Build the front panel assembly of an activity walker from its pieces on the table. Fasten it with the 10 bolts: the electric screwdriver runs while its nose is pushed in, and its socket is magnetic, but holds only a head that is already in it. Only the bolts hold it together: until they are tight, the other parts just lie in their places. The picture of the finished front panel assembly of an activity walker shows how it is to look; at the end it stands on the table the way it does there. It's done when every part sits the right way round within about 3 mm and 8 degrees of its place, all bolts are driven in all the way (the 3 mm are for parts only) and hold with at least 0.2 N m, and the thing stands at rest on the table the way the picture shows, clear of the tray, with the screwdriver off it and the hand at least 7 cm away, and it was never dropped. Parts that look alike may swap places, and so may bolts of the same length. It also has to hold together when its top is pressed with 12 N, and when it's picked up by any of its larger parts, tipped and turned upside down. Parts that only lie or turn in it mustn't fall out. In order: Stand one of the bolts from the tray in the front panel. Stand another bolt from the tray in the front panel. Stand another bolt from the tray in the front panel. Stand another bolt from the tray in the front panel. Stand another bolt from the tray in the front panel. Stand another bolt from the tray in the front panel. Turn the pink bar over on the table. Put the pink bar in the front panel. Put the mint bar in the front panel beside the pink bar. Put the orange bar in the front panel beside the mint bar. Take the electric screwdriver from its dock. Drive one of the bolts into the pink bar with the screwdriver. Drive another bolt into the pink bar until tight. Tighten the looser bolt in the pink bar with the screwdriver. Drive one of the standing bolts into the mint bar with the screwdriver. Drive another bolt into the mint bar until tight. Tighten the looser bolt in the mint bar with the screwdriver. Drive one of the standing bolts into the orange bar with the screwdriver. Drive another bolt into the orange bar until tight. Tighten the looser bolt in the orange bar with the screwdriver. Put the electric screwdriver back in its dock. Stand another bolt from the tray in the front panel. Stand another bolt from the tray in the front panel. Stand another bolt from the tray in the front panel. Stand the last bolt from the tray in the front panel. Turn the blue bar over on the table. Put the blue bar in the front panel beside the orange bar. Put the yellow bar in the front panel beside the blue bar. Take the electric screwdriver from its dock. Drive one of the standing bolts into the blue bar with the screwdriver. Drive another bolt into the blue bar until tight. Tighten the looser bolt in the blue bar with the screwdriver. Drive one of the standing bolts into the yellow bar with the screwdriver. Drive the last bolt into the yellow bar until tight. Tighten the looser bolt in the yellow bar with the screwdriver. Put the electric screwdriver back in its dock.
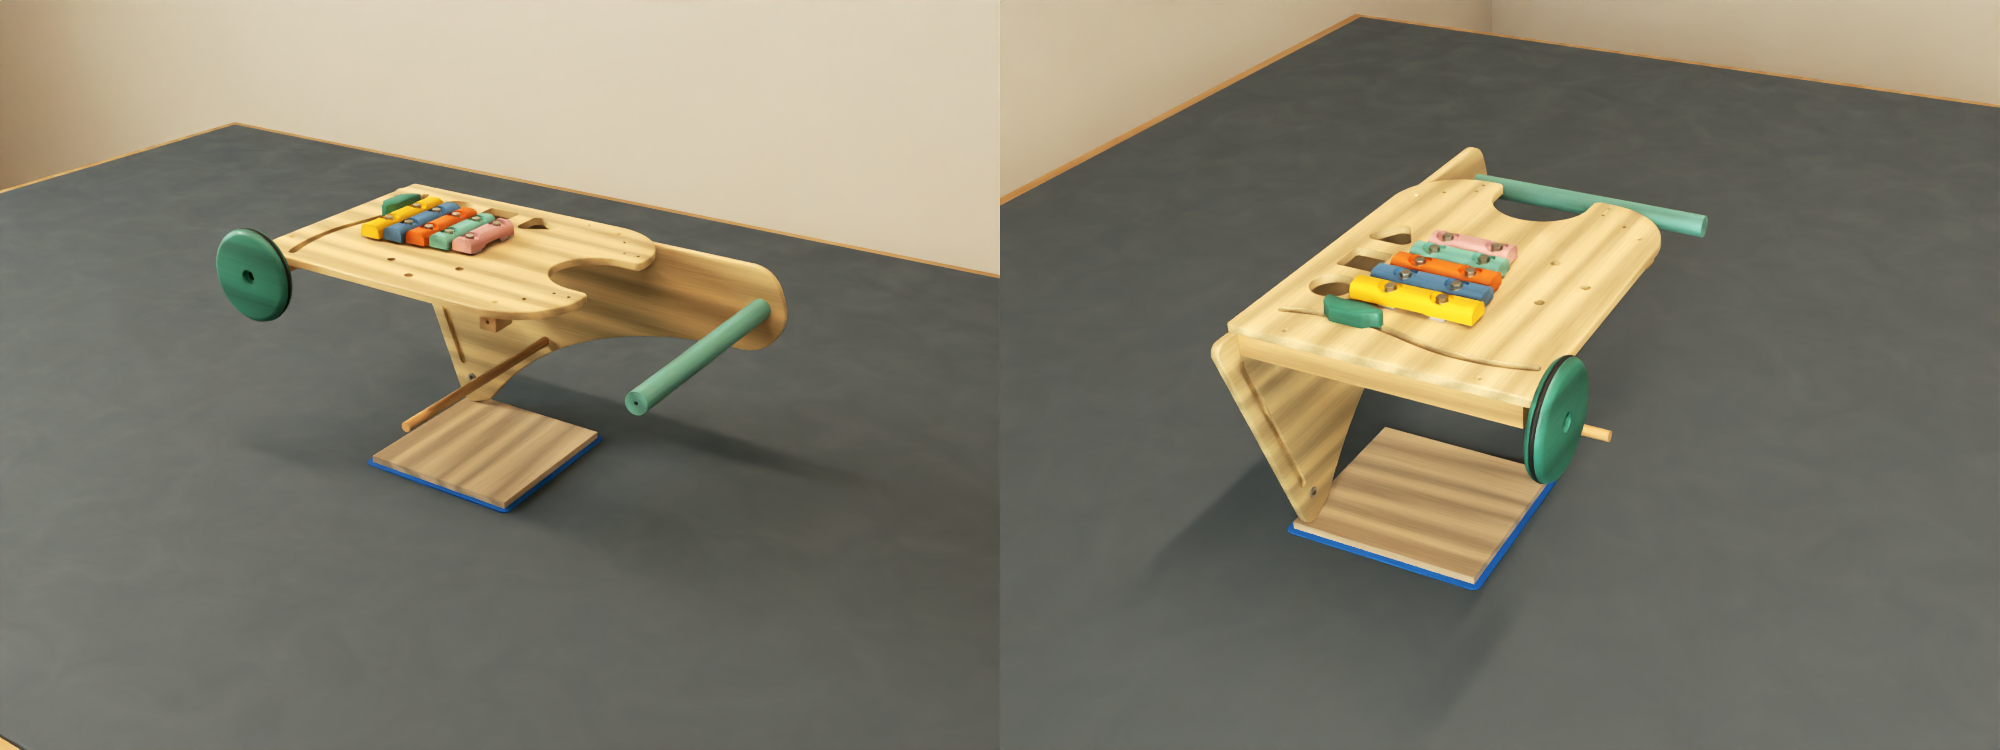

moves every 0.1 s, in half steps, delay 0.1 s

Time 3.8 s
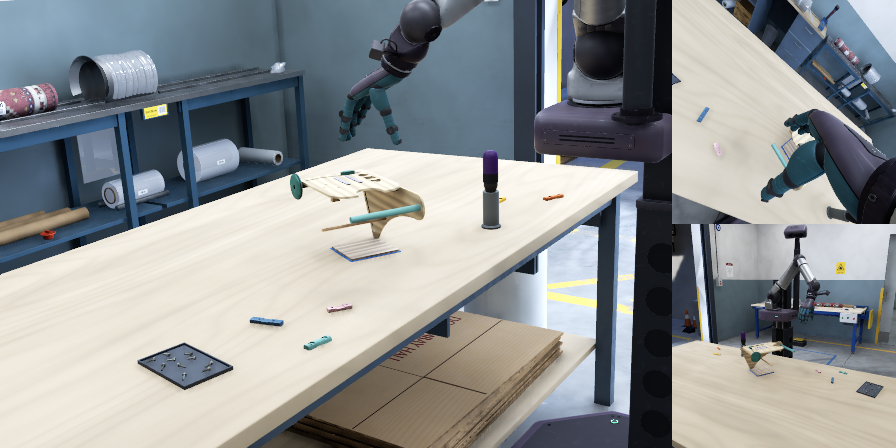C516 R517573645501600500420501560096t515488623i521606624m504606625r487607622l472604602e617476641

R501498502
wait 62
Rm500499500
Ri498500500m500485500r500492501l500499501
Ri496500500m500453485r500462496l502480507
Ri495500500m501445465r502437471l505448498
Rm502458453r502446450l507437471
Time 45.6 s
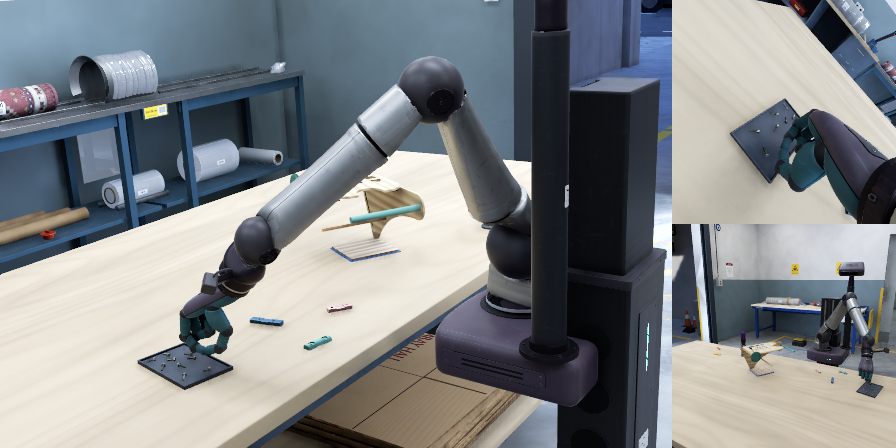C516 R442649578501600499411501545000t518540606i519552608m507545562r490543556l478542551e539543570

hold
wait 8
R504492507
R511476524
R518456548
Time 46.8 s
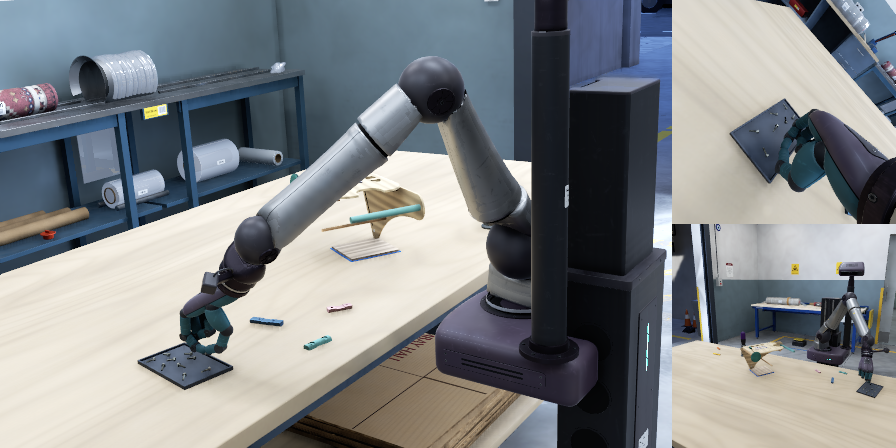C516 R443648579501600500411501545000t518540606i519552608m507545562r490543556l478542551e540542571

R526442576
R533436598
R538434609
R539434613
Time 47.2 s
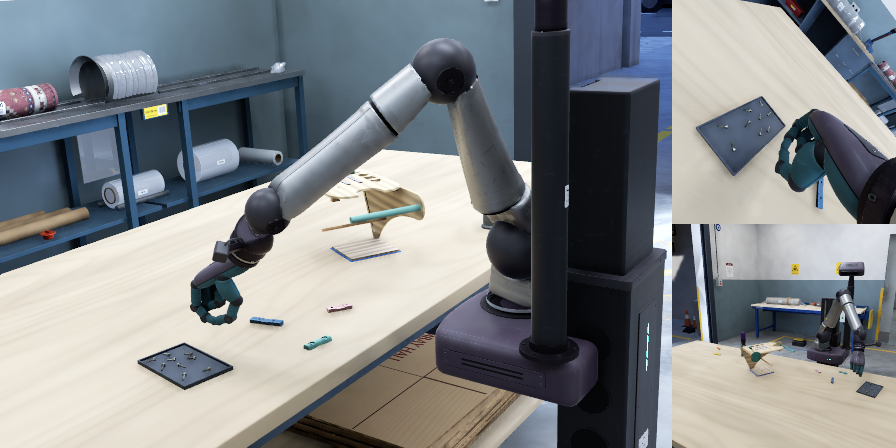C516 R448638594500600499411501545000t518540606i519552608m507545562r490543556l478542551e547536582

R539434613
R539436613
R540438608
R541438605
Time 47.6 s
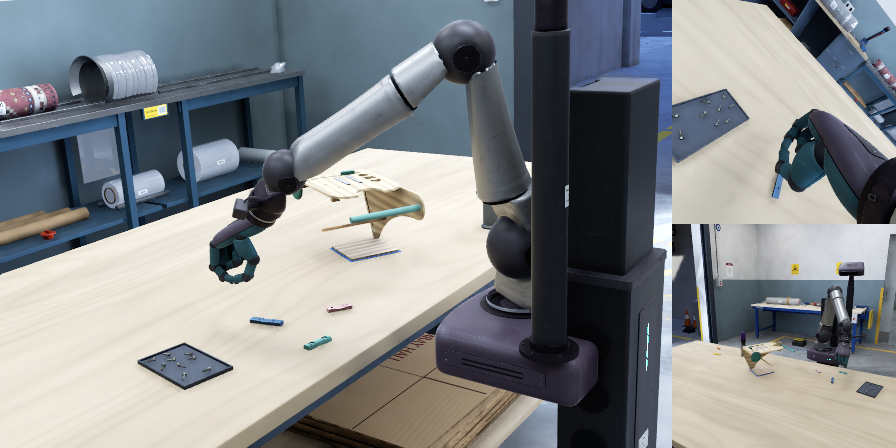C516 R453628611500600499411501545000t518540606i519552608m507545562r490543556l478542551e555532591

R540438608
R539436613
R540434615
R542432614502502499500
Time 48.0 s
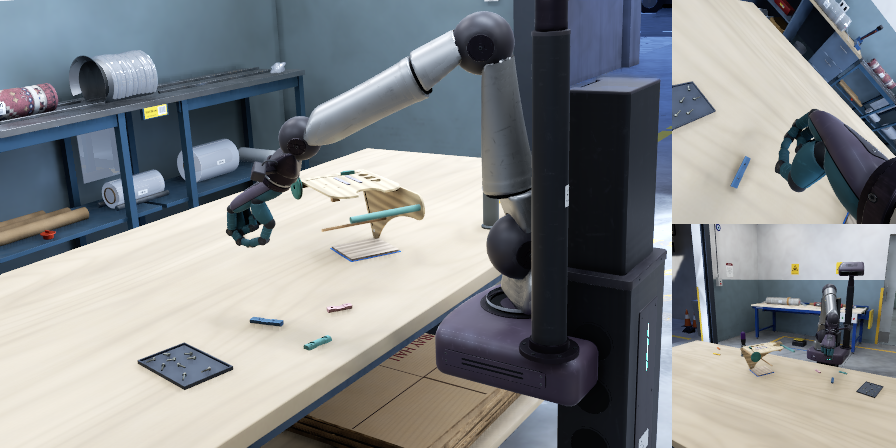C516 R460618630501600499411501545000t518540606i519552608m507545562r490543556l478542551e563530597

R540434612505508497500
R542442614509516496500i504485488
R542452618513524494500
R544462624515530490500
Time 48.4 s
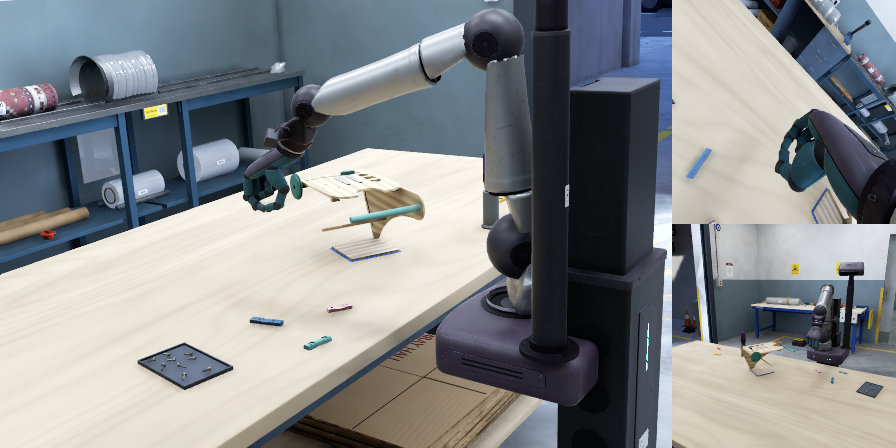C516 R467607649502600502414501550000t518540606i519552608m507545562r490543556l478542551e568529600

R545476626517534489500
R547488625517534486500
R548498624517536486500
R549502626516536485500
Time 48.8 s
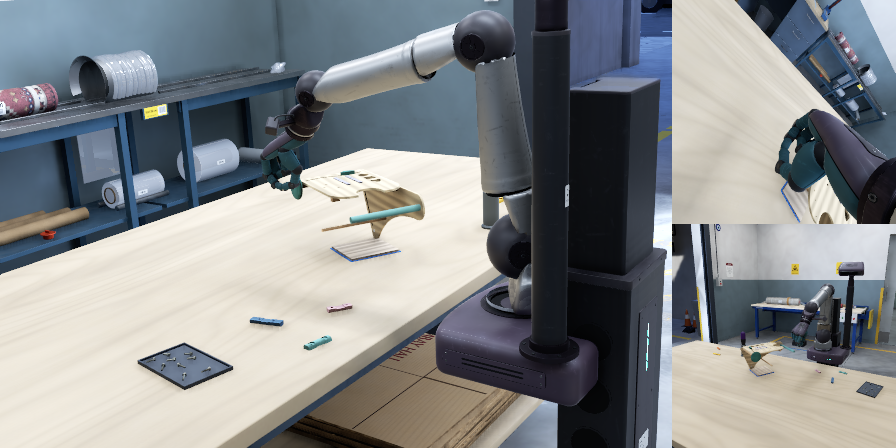C516 R476603674511599511427501568000t518540606i519552608m507545562r490543556l478542551e562530601

R548504624516536485500
R548506624513534484500e427520517
R545508623513534484500
R545510626512534482500t502515491
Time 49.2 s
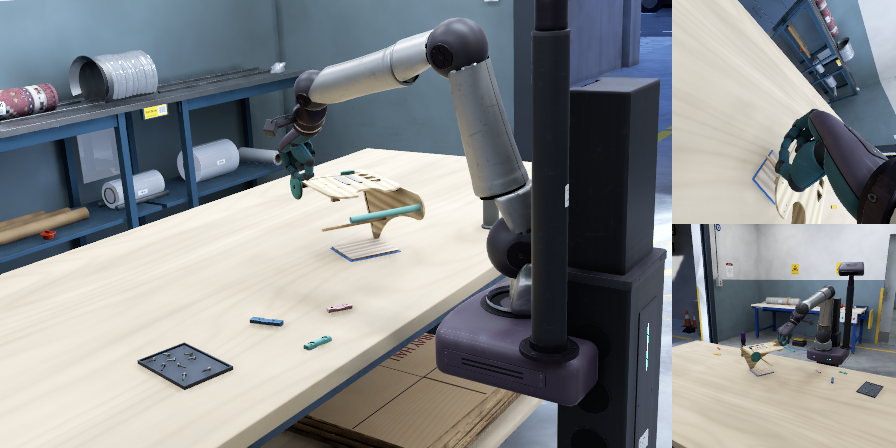C516 R484604696524596515443501582000t518540606i519552608m507545562r490543556l478542551e550533605

R547508625512534482500
R548506624512536482500
R546506621510534482500
R541506617510532482500
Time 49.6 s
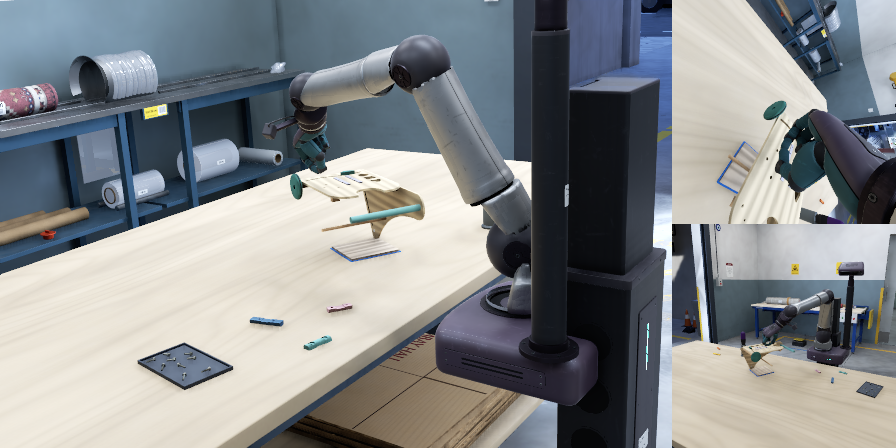C516 R492605717537592514461501592000t518540606i519552608m507545562r490543556l478542551e536540613

R536508606506530484500
R532510589506524487500
R523516564503518491500
R516516542503512493500
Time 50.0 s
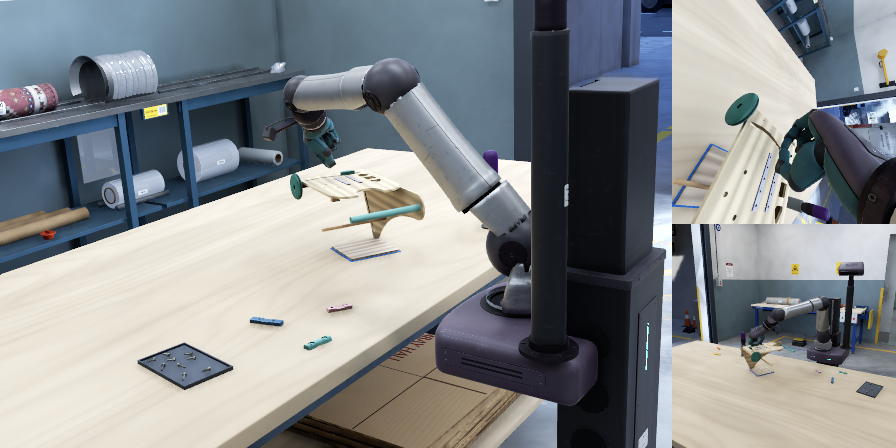C516 R497607732546588511475501597000t518540606i519552608m507545562r490543556l478542551e528548622

R508514523
hold
R503502505
Rt502514492
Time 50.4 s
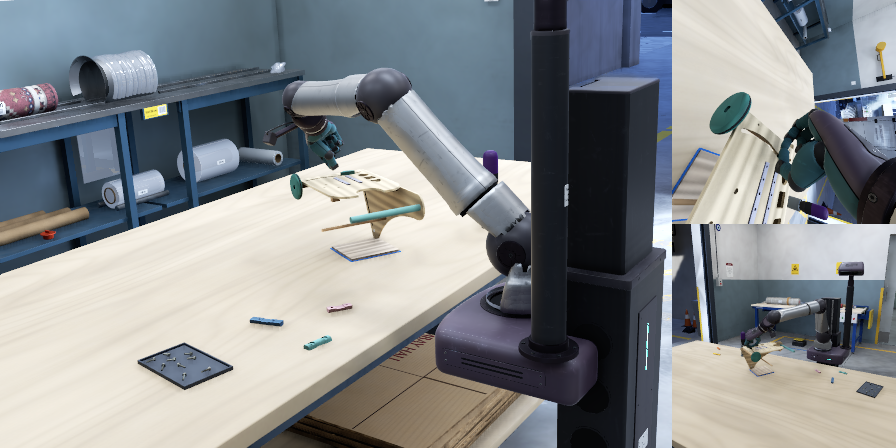C516 R499609736549587510479501598000t518540606i519552608m507545562r490543556l478542551e525552627

hold
hold
hold
Ri504485487
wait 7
R502504499t501514492
R502508499
R501512497
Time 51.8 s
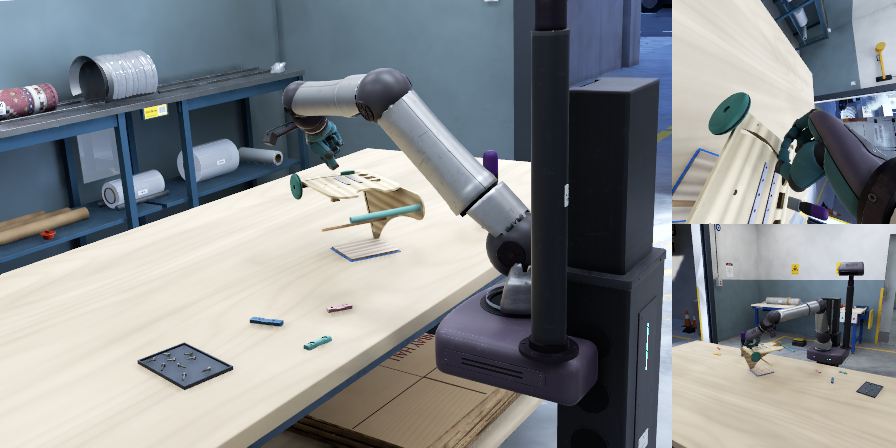C516 R499609736549587510479501598000t518540606i519552608m507545562r490543556l478542551e525553627

R502512499
R502510499
R502508499
R502506499i504484487
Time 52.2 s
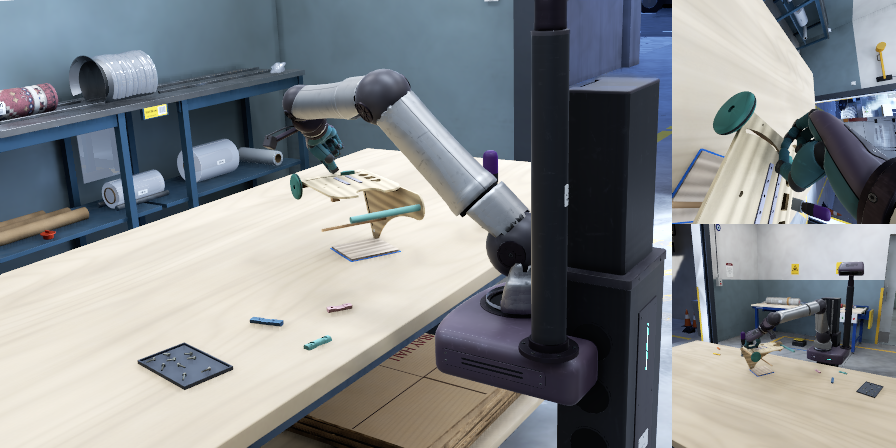C516 R499611736549587510479501598000t518540606i519552608m507545562r490543556l478542551e524553627

hold
hold
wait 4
Rt501509496i503490493
Rt500501499i500498499
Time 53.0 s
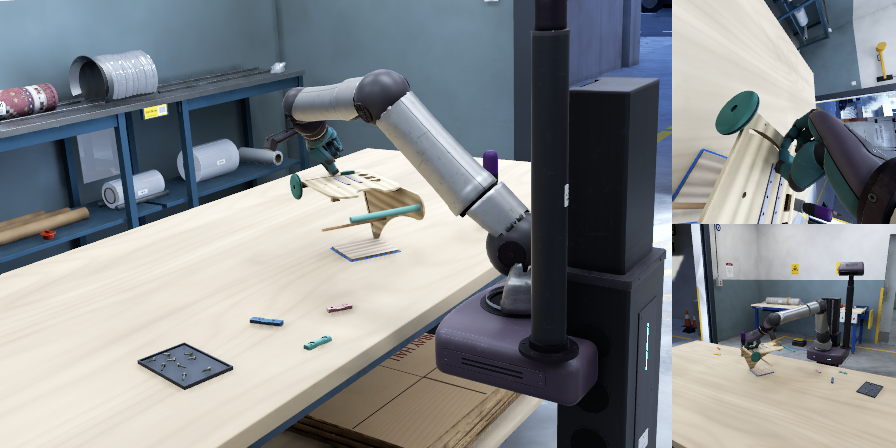C516 R499612736549587510479501598000t518540606i519552608m507545562r490543556l478542551e524553627

Rt500498500i500502500
Rt500497500i500503500
Rt500497500
Rt500499500i499504500m500499504r500499502l500499501
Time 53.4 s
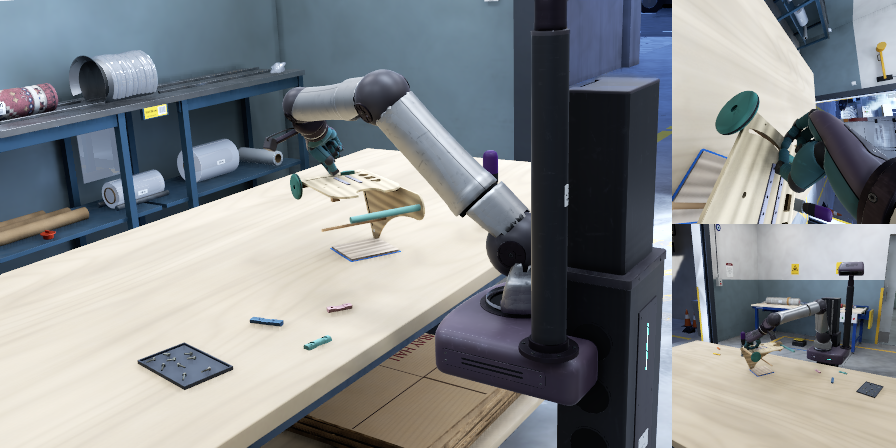C516 R499612736549587510479501598000t518538606i519553608m507545562r490543556l478542551e524553627

Rm500498507r500498506l501498505
Rm500499509r500499505l500499504
Rt500498500i500503500m500500507r500499503l500499503
Rr500500502l500500502
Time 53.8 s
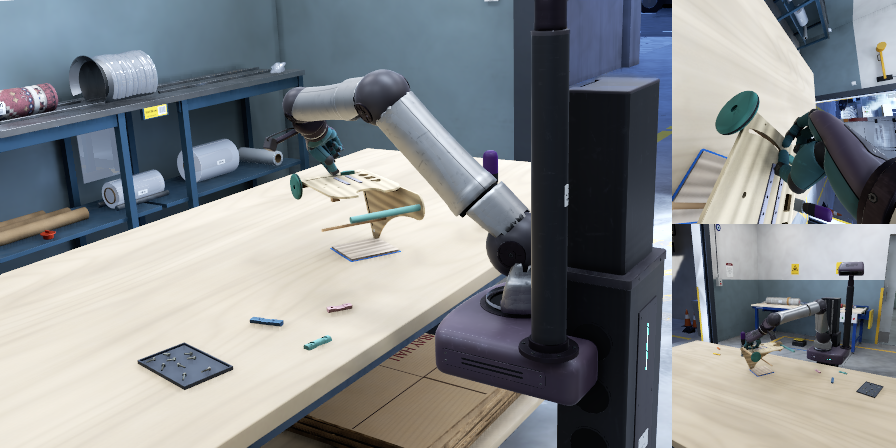C516 R499612736549587510479501598000t518537606i518557608m507543569r490541561l479540554e524553627

Rr500500502
Rm500500502r500500502
R502496499r500500502l500500502
R502490499r500500502
R504486499499500506500r500500502
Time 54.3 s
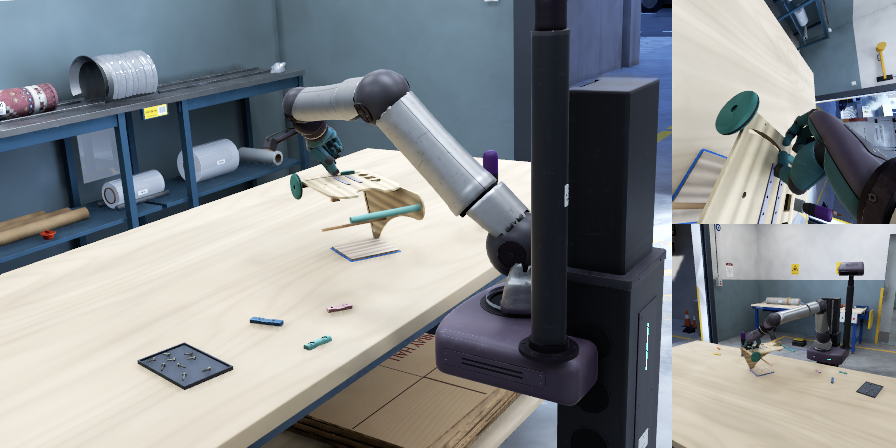C516 R499612736549587510479501598002t517535606i519559608m507543574r490541564l478540557e524553627

R512484500498500518500l500500501
R518484502494500530500r500499502l501499502
R523482502490500540500r500499501
R521484503490500543500
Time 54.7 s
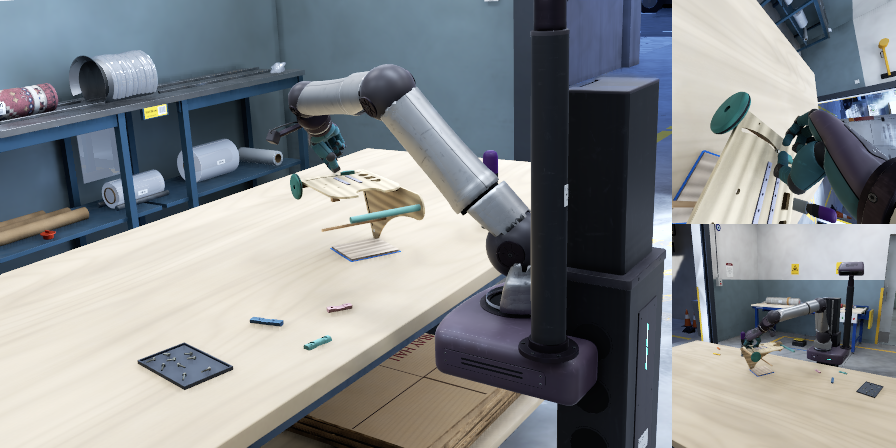C516 R500610736541591509479500598002t518535606i519559608m507543574r490541565l478539559e528550627

R520484501491500544500
R520484501491500542500
R517484501491500542500
R514486500493500536500
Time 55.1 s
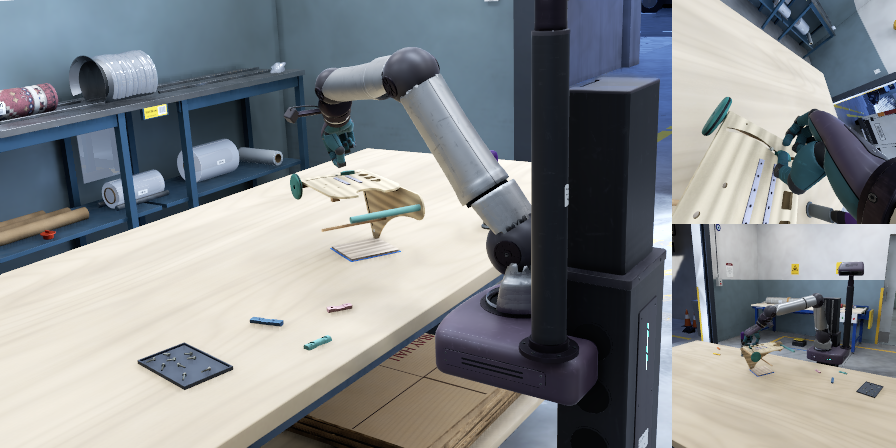C516 R502608736517598503479501598002t518535606i519559608m507543574r490540566l479539560e538544628

R510490501495500525500
R506492498497500514500
hold
R502498499
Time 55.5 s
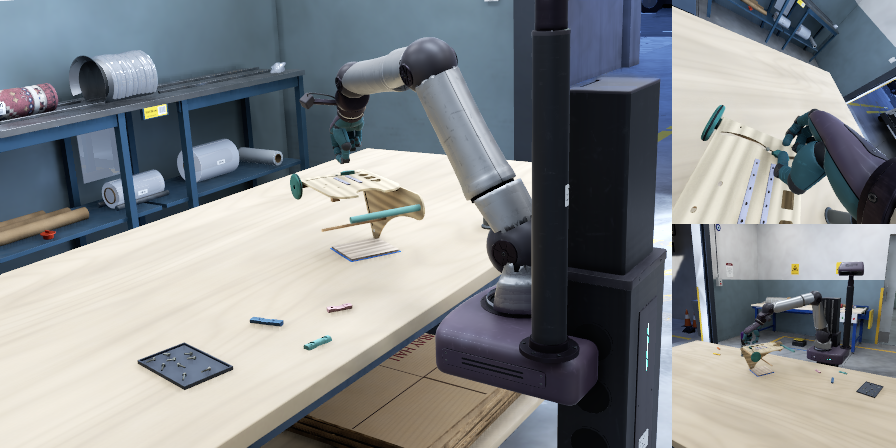C516 R503606737500600499479501598002t518535606i519559608m507543574r490540566l479539560e545541629

hold
hold
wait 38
R497494488500498500500
R489486469500492500500
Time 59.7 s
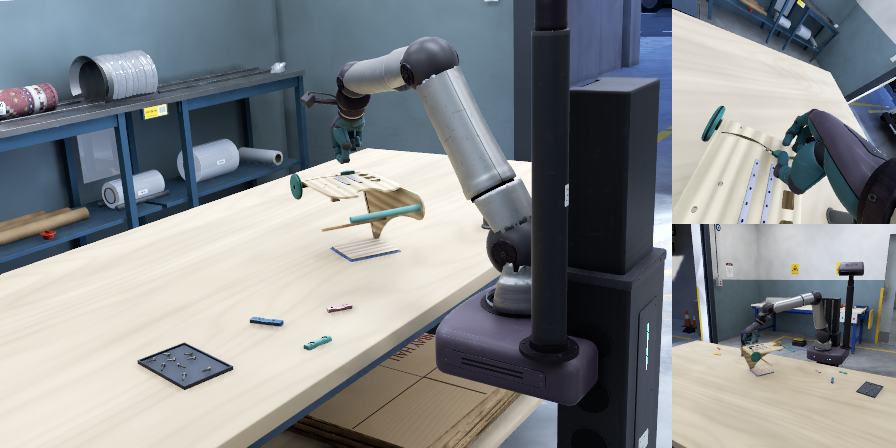C516 R503606737500600499479501598002t518535606i519559608m507543574r490540566l479539560e545541629

R475482440500482500500
R462488413500472500500
R452494395500462500500
R448498385500458500500
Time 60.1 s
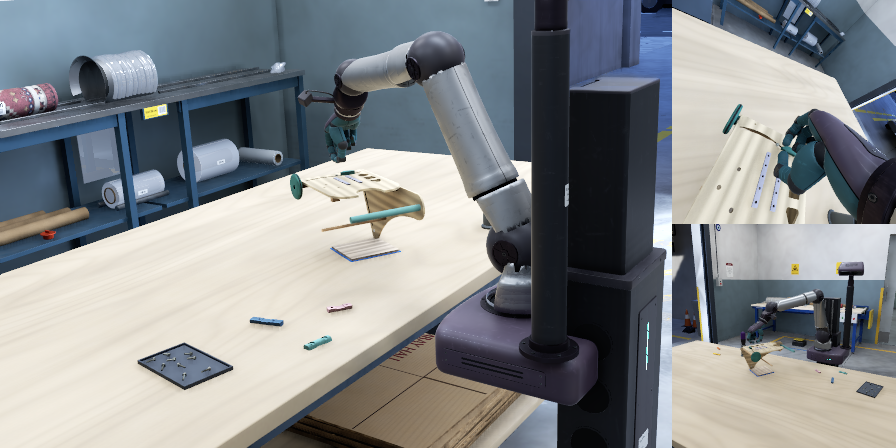C516 R499604728500600499470501596002t518535606i519559608m507543574r490540566l479539560e548538624

R449498383500456500500
R448496381500456500500
R449496383499456498500
R449496383497456499500
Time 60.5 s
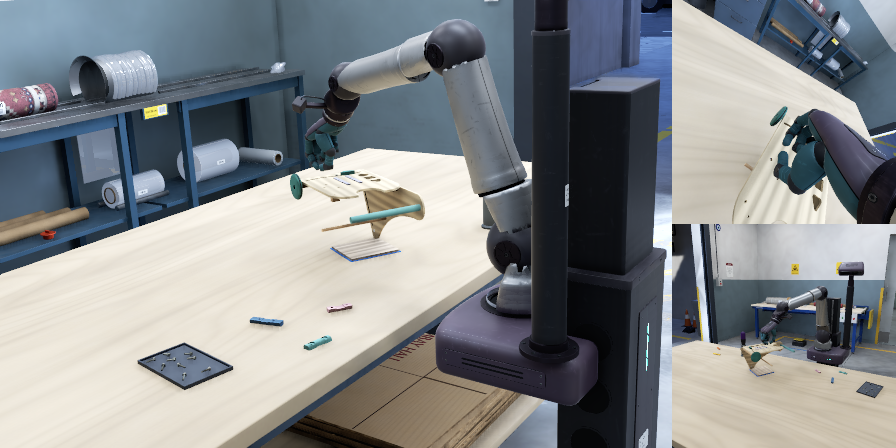C516 R490604709500600500447500585002t518535606i519559608m507543574r490540566l479539560e556533615

R449500383497456499500
R449502383498456501500
R447502384500458500500
R446500382498458501500
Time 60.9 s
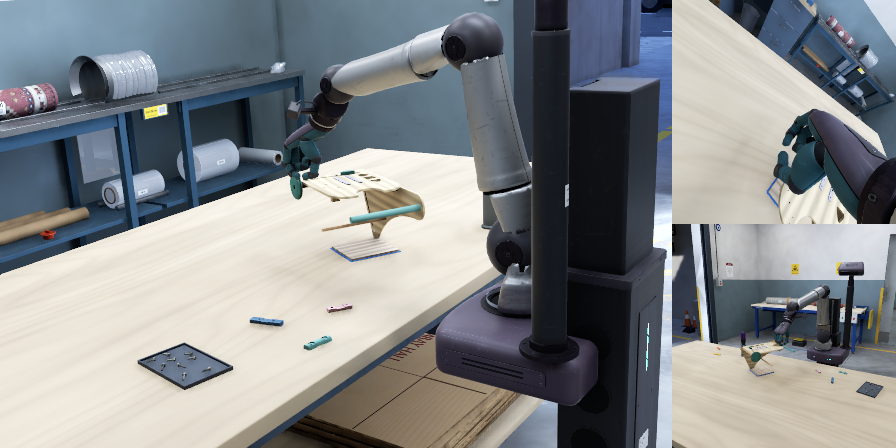C516 R481604688501600499427501568002t518535606i519559608m507543574r490540566l479539560e562531609

R445502380498456501500
R445508380498456501500
R446514382500456500500
R447522387500456500500
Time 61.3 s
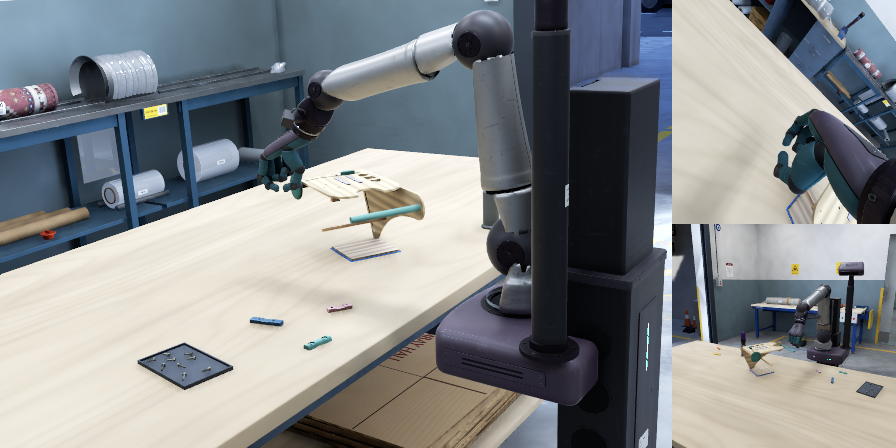C516 R469605665501600499410501544002t518535606i519559608m507543574r490540566l479539560e565530606

R451530389500456500500
R452536390498456501500
R453542392498458501500
R453548392498458501500
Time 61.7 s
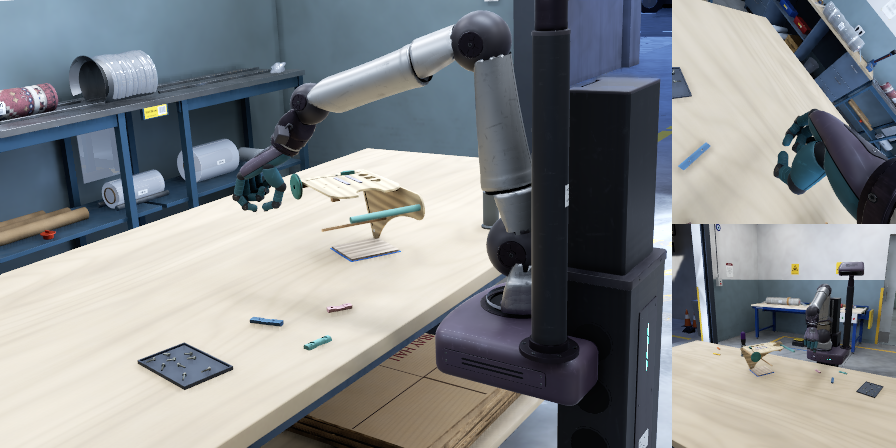C516 R460610646501600500402501519002t518535606i519559608m507543574r490540566l479539560e562530607

R453550392498456501500
R454550394498456501500
R454548394498456501500
R453550392500456500500
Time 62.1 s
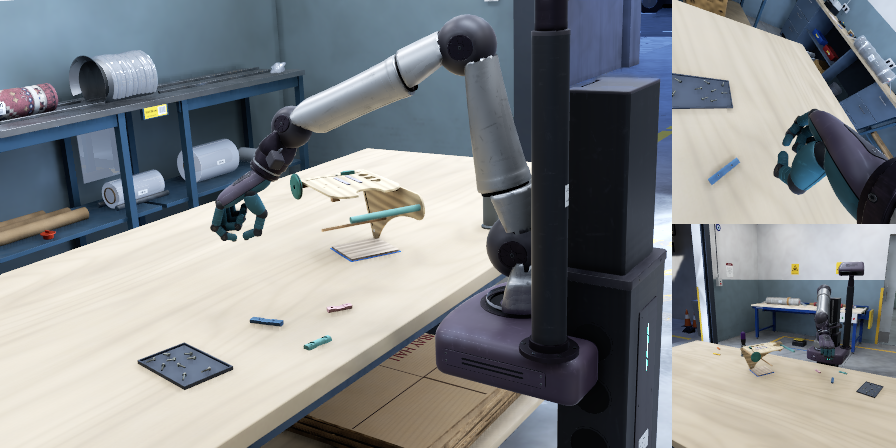C516 R453618630501600499400501496002t518535606i519559608m507543574r490540566l479539560e557531609

R452550390501456502500e440522511
R452550390499458503500
R452550390498458501500
R453552392498458501500
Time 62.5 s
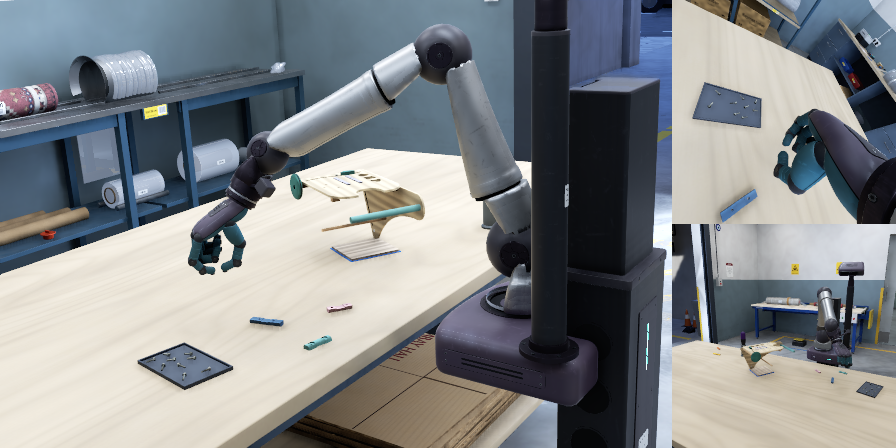C516 R444627611501600500404501470002t518535606i519559608m507543574r490540566l479539560e547535611

R454552394498456501500
R456552397498458501500
R460550407498460501500
R464550421501466502500
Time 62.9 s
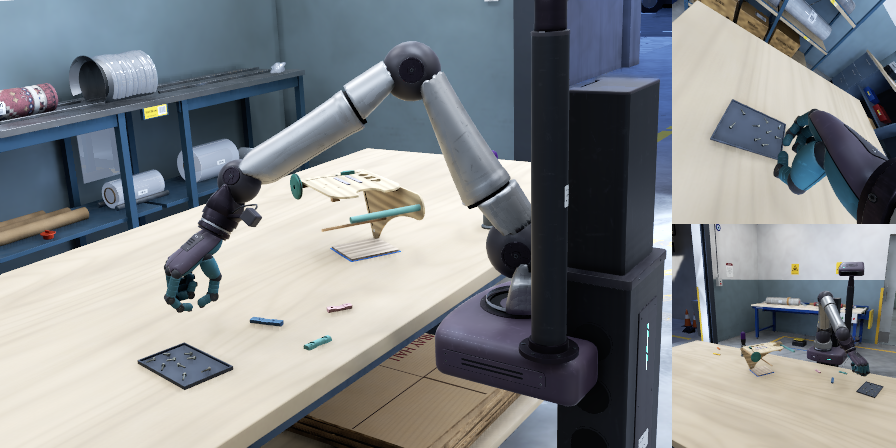C516 R434637590501600500417501444002t518535606i519559608m507543574r490540566l479539560e531544614

R476548442501472502500
R487544466498482501500
R495534484498488501500
R499522496
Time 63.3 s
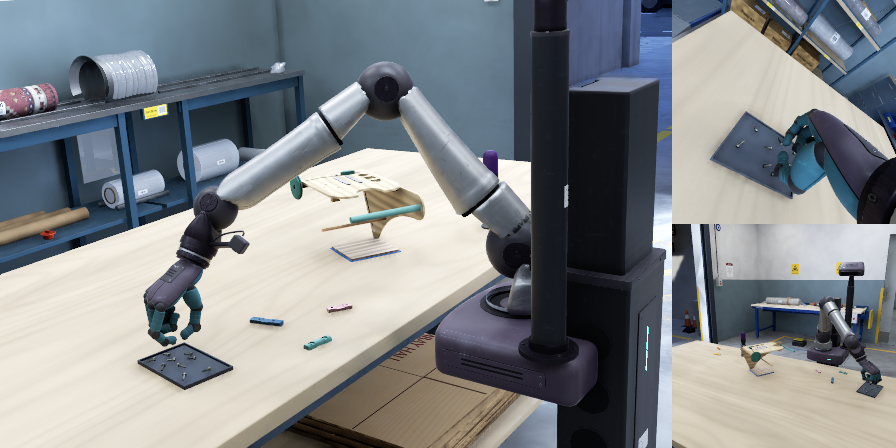C516 R430645581501600500426501433002t518535606i519559608m507543574r490540566l479539560e524549614

hold
R503502498
hold
R503500501
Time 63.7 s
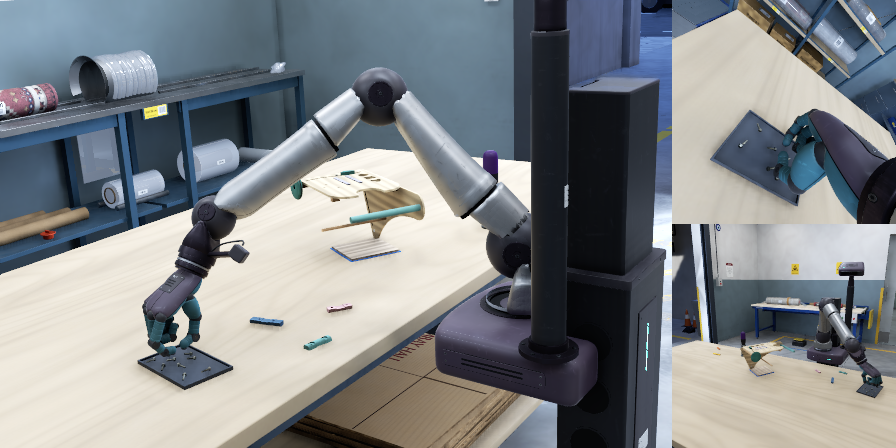C516 R430648580501600500428501431002t518535606i519559608m507543574r490540566l479539560e522551616

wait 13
R502500499
R503504498
R504508495
R506510494
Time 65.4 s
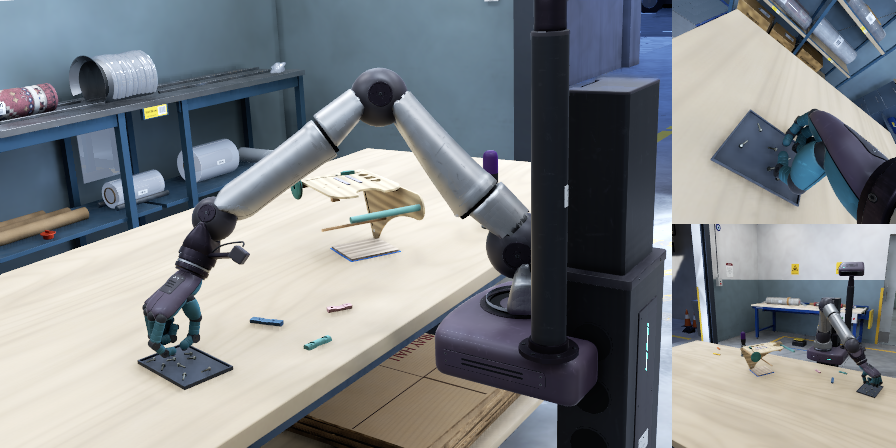C516 R430649580501600500428501431002t518535606i519559608m507543574r490540566l479539560e522551616

R504512492
R503512493
R503512493500502500500
R504512495
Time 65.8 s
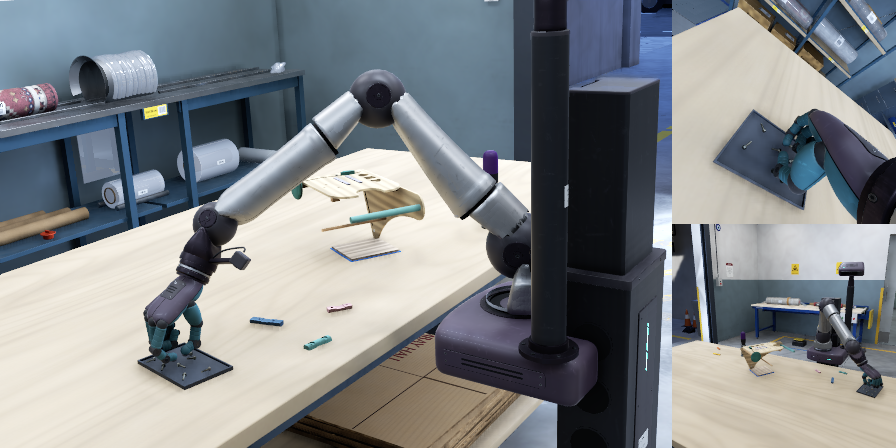C516 R430651579501600500428501431002t518535606i519559608m507543574r490540566l479539560e521552616

R504512495
R504510495
R504508495
R503506498
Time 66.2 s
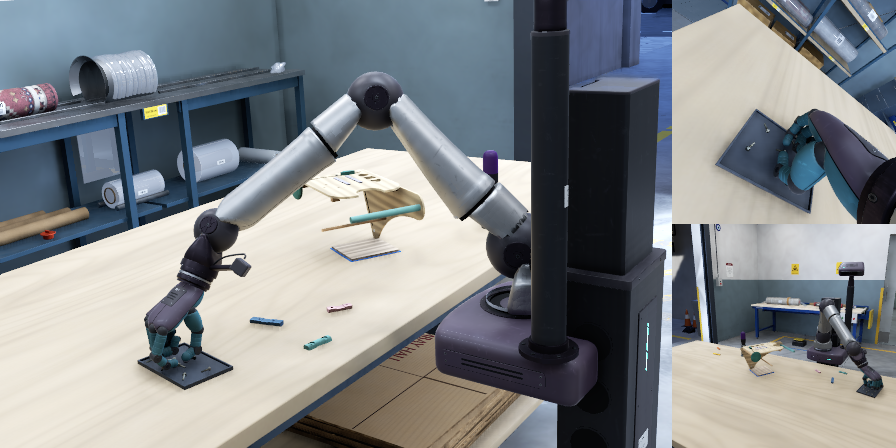C516 R430654578501600500427501431002t518535606i519559608m507543574r490540566l479539560e520553615

R503506501
R503504501
R503504501
R503504501
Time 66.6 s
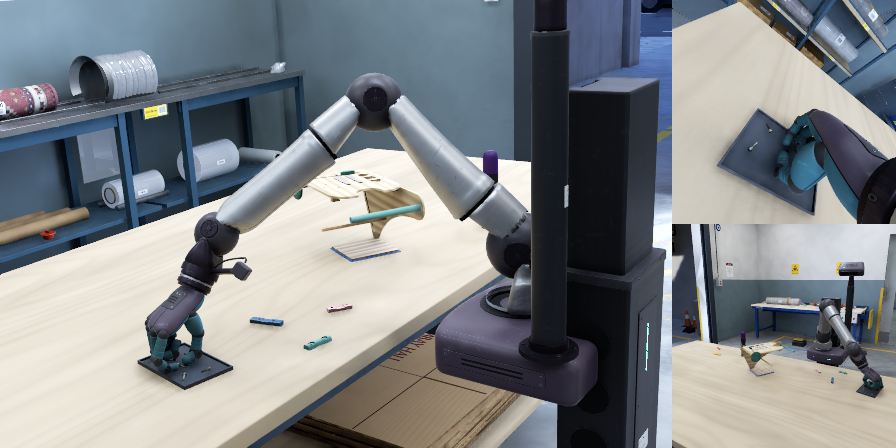C516 R430655578501600500427501432002t518535606i519559608m507543574r490540566l479539560e520553615

R504506502
R503498501i499501501
hold
hold
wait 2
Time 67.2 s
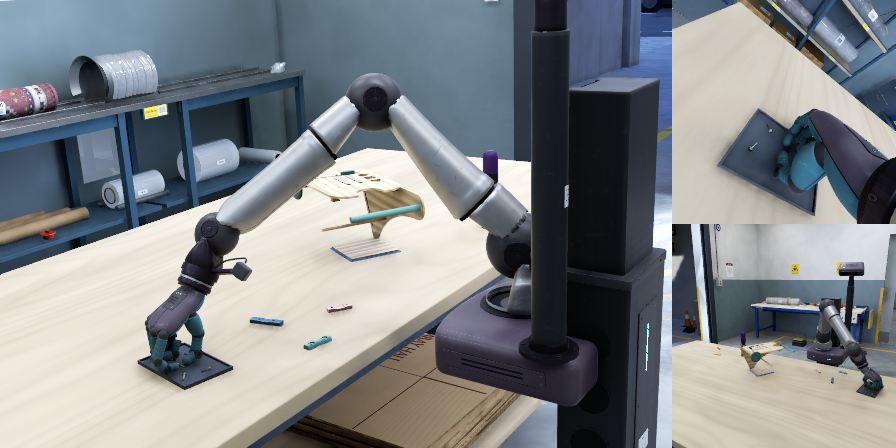C516 R430655577501600500427501432002t518535606i518559608m507543574r490540566l479539560e520553616

hold
Rt500502501i500498501
R503500501t500504500i500495500
R504500502t500504500i501495500
R504502502i501495500
Ri501495500
Rt500501500
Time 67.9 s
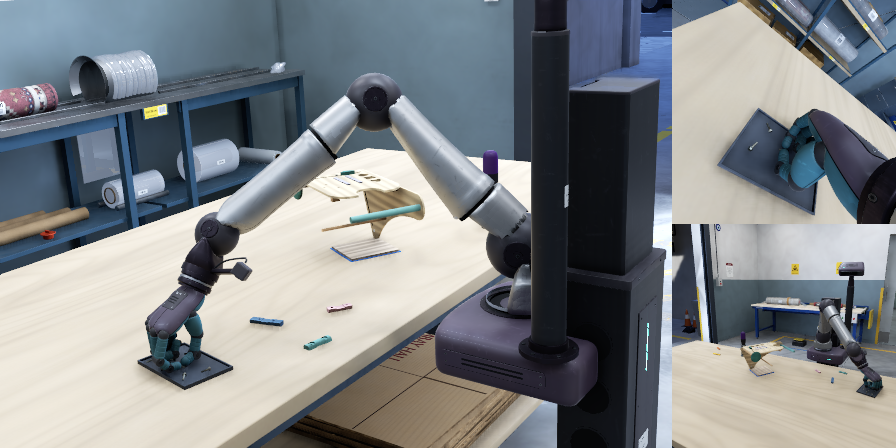C516 R431655578501600500427501432000t518539606i519554608m507543574r490540566l479539560e520553616

Rt500503500i500498500
Rt500503498i500497498m499500499l500500499
Rt501507495i501493495m500500497r500500497l500500498
Rt501504497i501496497l500500497
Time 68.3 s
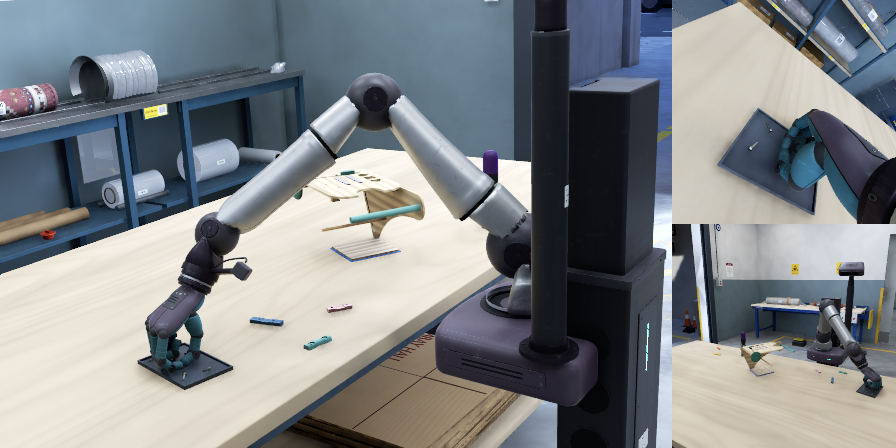C516 R431655578501600500427501432000t517539606i519552608m506543574r490540566l479539559e520553616

Rt501502499i501497499m500500497r500500497
Rt500502499r500501498l500501498
hold
R504496499t500504498i500496498
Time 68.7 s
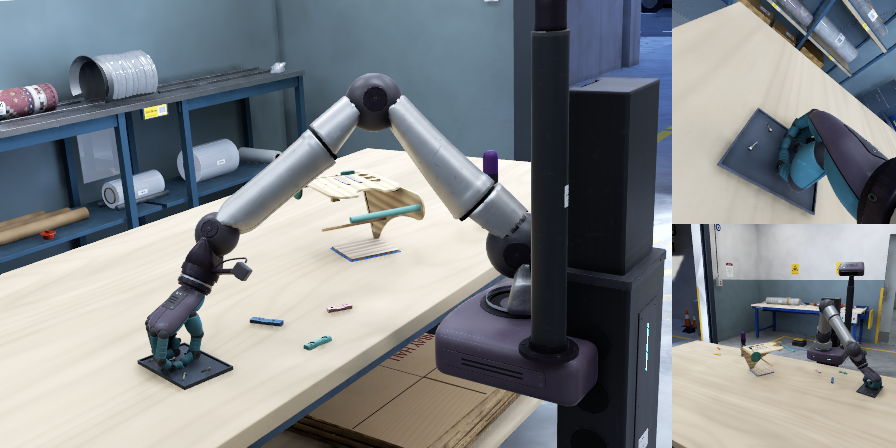C516 R430655578501600500427501432000t518539606i520552607m506544571r490540563l479539557e520553616

R504488499m500500499
R506474501t500505498i500495497
R504460502t500506497m500500499r500500499
R504464502t501506497i502494496m500500499l500500499
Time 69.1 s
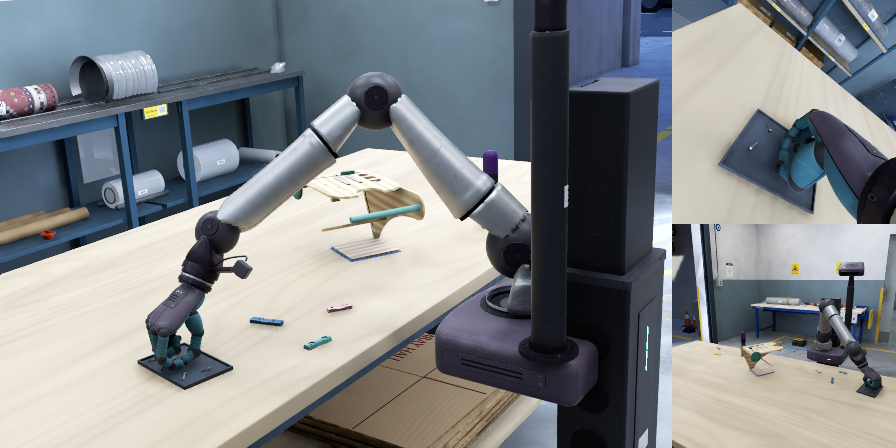C516 R431652578501600500427501431000t518539606i519552608m506544570r490541562l479540556e521551615

R503476501t501507497i502493496
Rt501508496i501492495m500500499r500500499
Ri499492495m500500499
Rt501509495m500500498r500501499l500501499
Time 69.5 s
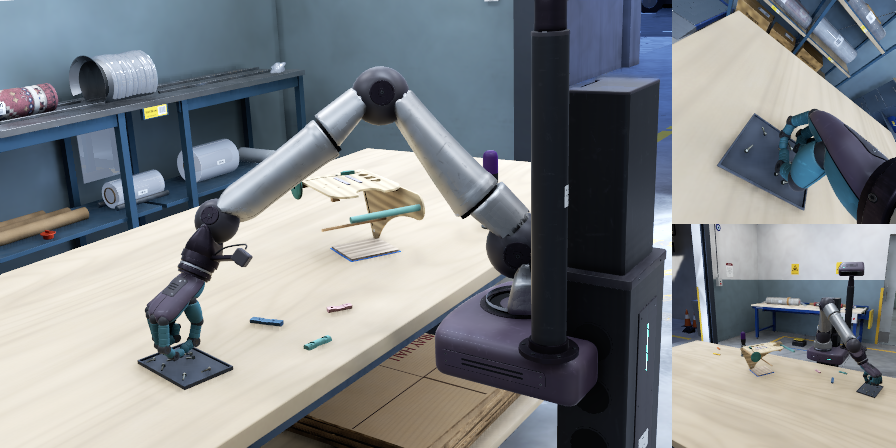C516 R431649578501600500427501432000t517540606i524551607m506544569r490541561l478540555e523550615

Rt503509495i497493495r500501499
Rt504506497i499494496
Rt504503498i499497497m500500501
Ri499497498m500500502r500499501l501499501
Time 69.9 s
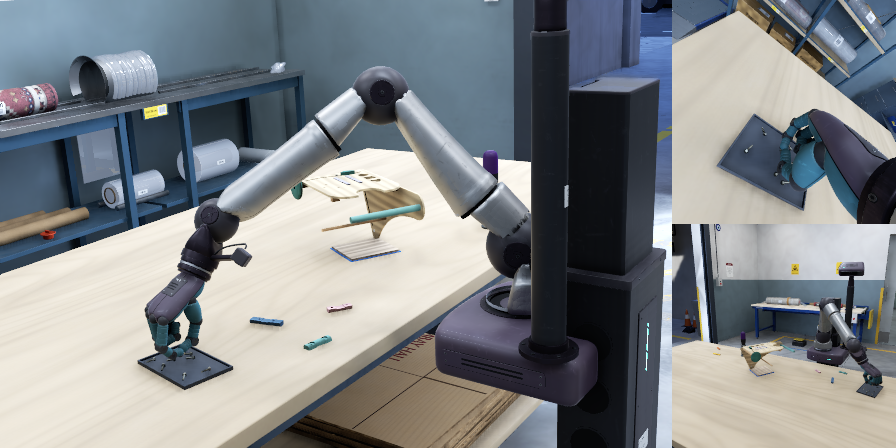C516 R431649578501600500427501432000t515540606i520551608m506544567r490542560l478541554e523550615

hold
Rm500500502r500499502l500499502
Rl500500501
Rt501505498i501495497
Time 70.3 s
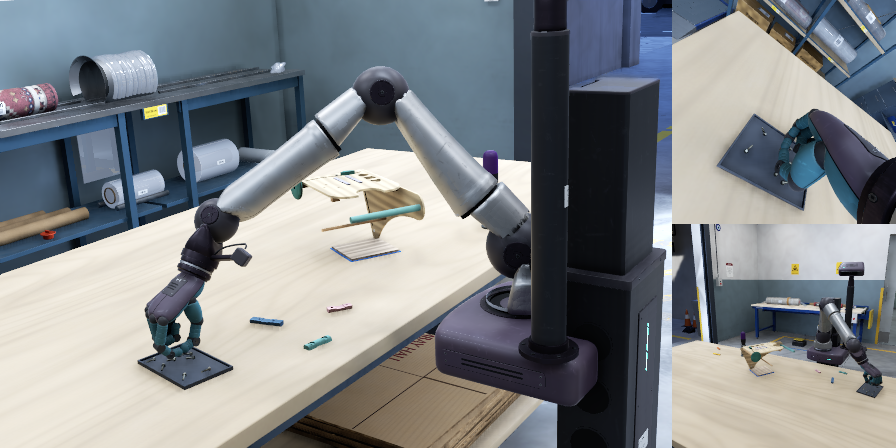C516 R431649578501600500427501432000t518539606i519552608m506543569r490541561l479540555e523550615

Ri501494497r500501500
Rt501506497i501494496m500500499r500501499l500500499
Ri502493496
Rt501507496i502493495
